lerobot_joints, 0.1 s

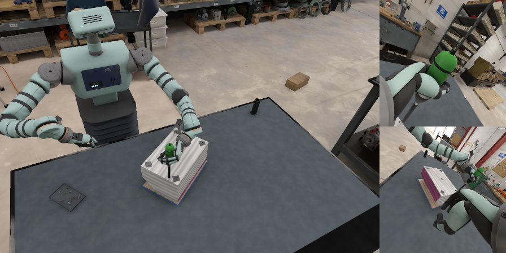R joints 59 57 -31 101 129 -93 13, 471 -149 297, -18 12 -98, 37 93 4, 5, tips 15 27 90, 15 52 91, 5 37 62. L joints 62 35 -26 58 122 -55 44, 680 100 331, -9 -97 -21, -99 7 10, 0, tips 12 -35 103, 17 -40 104, 4 -38 102. Torso joints 266. Base. Camera 1314 -112 1151, -64 34 -69, 42 90 5
{"right_j1.pos": 58.6, "right_j2.pos": 56.9, "right_j3.pos": -31.5, "right_j4.pos": 101.2, "right_j5.pos": 129.3, "right_j6.pos": -93.0, "right_j7.pos": 12.6, "right_grip.pos": 6, "right_thumb_x.pos": 14.8, "right_thumb_y.pos": 27.0, "right_thumb_z.pos": 90.2, "right_index_x.pos": 14.9, "right_index_y.pos": 51.9, "right_index_z.pos": 91.5, "right_middle_x.pos": 5.4, "right_middle_y.pos": 36.7, "right_middle_z.pos": 62.0, "left_j1.pos": 62.4, "left_j2.pos": 35.1, "left_j3.pos": -25.8, "left_j4.pos": 58.4, "left_j5.pos": 122.5, "left_j6.pos": -55.1, "left_j7.pos": 44.0, "left_grip.pos": 0, "left_thumb_x.pos": 12.3, "left_thumb_y.pos": -34.7, "left_thumb_z.pos": 102.5, "left_index_x.pos": 17.4, "left_index_y.pos": -39.8, "left_index_z.pos": 103.6, "left_middle_x.pos": 3.9, "left_middle_y.pos": -38.1, "left_middle_z.pos": 101.9, "t1.pos": 266.3, "forward.pos": 0.0, "left.pos": 0.0, "turn_left.pos": 0.0}

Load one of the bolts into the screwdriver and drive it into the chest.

{"right_j1.pos": 58.5, "right_j2.pos": 56.9, "right_j3.pos": -31.4, "right_j4.pos": 101.2, "right_j5.pos": 129.3, "right_j6.pos": -92.9, "right_j7.pos": 12.6, "right_grip.pos": 6, "right_thumb_x.pos": 15.0, "right_thumb_y.pos": 27.6, "right_thumb_z.pos": 90.2, "right_index_x.pos": 14.5, "right_index_y.pos": 51.7, "right_index_z.pos": 91.3, "right_middle_x.pos": 5.4, "right_middle_y.pos": 36.8, "right_middle_z.pos": 62.2, "left_j1.pos": 63.0, "left_j2.pos": 34.7, "left_j3.pos": -25.4, "left_j4.pos": 56.5, "left_j5.pos": 123.1, "left_j6.pos": -56.2, "left_j7.pos": 43.0, "left_grip.pos": 0, "left_thumb_x.pos": 16.7, "left_thumb_y.pos": -51.6, "left_thumb_z.pos": 95.6, "left_index_x.pos": 15.4, "left_index_y.pos": -20.4, "left_index_z.pos": 92.2, "left_middle_x.pos": 4.0, "left_middle_y.pos": -36.1, "left_middle_z.pos": 100.7, "t1.pos": 266.4, "forward.pos": 0.0, "left.pos": -0.1, "turn_left.pos": 0.0}
